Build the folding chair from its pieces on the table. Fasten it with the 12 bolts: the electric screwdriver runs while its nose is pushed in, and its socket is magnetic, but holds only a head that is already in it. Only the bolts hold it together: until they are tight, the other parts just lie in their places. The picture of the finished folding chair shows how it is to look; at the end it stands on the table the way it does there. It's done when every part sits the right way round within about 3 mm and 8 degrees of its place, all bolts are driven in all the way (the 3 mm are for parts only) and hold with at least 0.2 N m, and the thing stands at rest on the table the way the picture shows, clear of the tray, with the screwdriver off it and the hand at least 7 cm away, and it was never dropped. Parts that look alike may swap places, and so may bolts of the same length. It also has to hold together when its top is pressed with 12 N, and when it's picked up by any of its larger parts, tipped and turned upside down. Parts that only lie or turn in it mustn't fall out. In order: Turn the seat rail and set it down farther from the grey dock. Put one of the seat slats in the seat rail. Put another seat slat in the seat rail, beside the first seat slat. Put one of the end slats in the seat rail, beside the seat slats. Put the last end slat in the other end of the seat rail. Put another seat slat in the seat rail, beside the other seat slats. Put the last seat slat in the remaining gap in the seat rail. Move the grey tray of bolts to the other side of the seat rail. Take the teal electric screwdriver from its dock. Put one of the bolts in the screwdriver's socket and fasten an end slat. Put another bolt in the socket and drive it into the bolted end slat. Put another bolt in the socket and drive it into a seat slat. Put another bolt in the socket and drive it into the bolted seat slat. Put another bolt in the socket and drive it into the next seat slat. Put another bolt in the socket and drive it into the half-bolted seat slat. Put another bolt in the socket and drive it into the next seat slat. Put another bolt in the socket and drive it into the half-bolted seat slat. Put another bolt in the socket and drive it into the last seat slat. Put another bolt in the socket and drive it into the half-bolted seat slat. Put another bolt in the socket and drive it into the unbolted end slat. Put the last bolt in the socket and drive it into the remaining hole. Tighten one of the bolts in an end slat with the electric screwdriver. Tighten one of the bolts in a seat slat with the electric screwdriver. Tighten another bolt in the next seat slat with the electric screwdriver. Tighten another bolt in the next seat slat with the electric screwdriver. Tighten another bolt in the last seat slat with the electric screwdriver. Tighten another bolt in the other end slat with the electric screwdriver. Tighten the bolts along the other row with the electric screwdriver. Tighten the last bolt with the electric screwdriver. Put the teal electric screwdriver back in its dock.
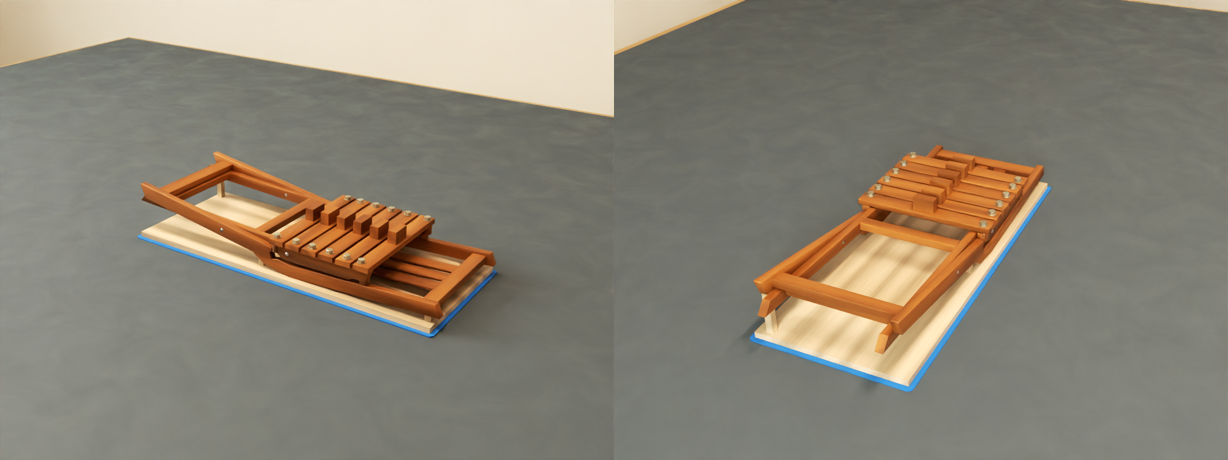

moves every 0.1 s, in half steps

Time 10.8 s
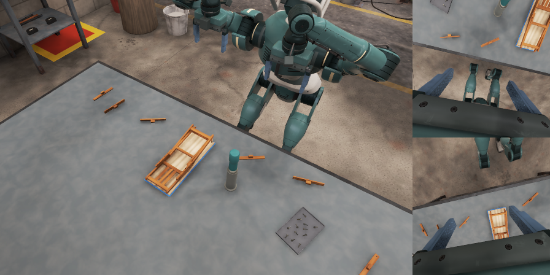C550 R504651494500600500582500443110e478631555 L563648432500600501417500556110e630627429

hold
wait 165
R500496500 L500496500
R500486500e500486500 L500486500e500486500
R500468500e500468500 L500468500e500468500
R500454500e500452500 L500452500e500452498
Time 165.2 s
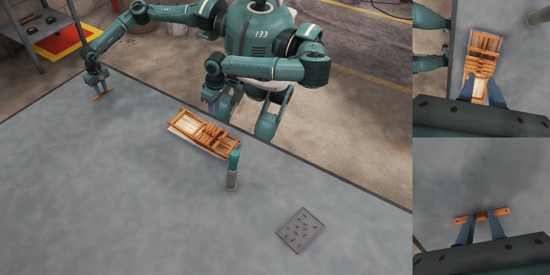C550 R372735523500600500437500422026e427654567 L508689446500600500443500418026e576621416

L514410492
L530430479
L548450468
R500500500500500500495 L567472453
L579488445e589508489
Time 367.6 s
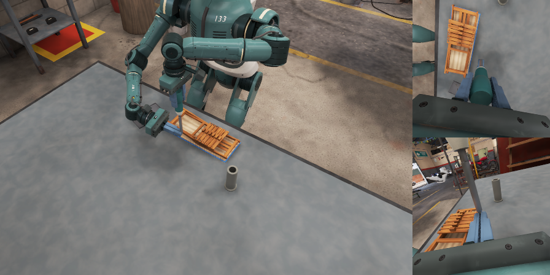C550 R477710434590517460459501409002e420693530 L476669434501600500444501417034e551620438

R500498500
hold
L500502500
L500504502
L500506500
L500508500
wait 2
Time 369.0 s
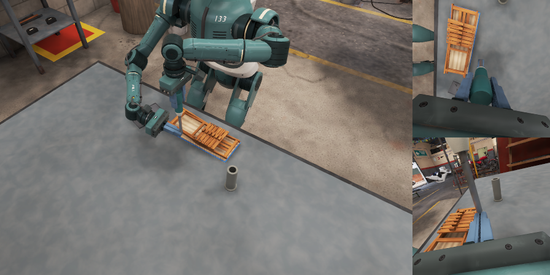C550 R477710434590518460459501409001e420693530 L476670434500600500444500417034e551621438

L502508500
hold
L500506500
L500504500
L500500500
hold
L502500500
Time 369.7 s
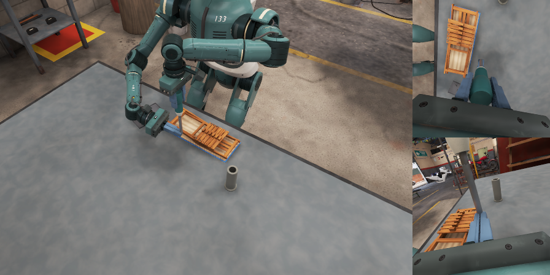C550 R477710434590518460459501409001e420693530 L476670434501600500444501417034e551621438

L502500500
hold
hold
hold
hold
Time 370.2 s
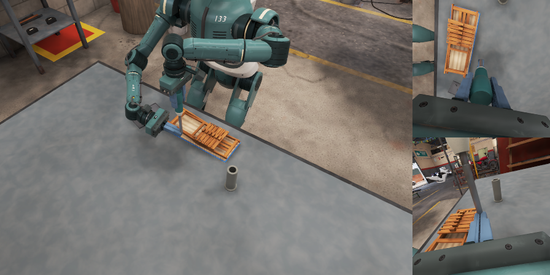C550 R477710434590517460459501409001e420693530 L476670434500600500444500417034e551621438

hold
R500500500500500500514
R500500500500500500508
hold
hold
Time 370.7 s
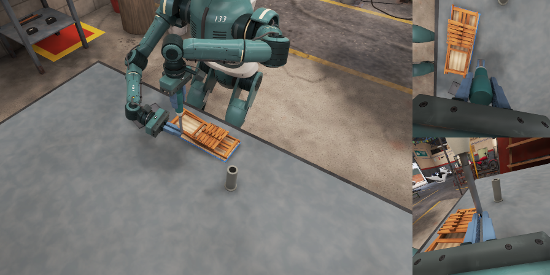C550 R477710434590518460459501409007e420693530 L477670433501600500444501417034e551621438

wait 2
L500498500
L500496500
R498500502 L502492498
R491500505 L509490497
R482500511499500504500 L523496498
R468500521495500515500 L542506503
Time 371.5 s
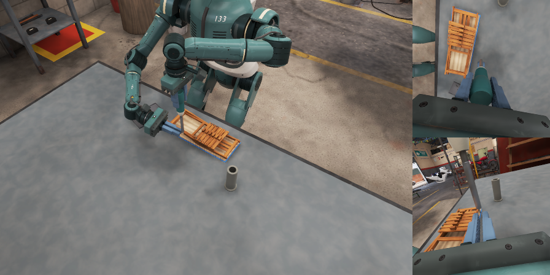C550 R475710435590518460459500409007e419693531 L479669433501600500444501417034e553621438

R454502531491498531500 L558520506
R440506542486496548500 L569534512
R430510553481490564500e429438545 L569542514
R420514561480484578500 L558542514
R415516567481478588500 L543534511
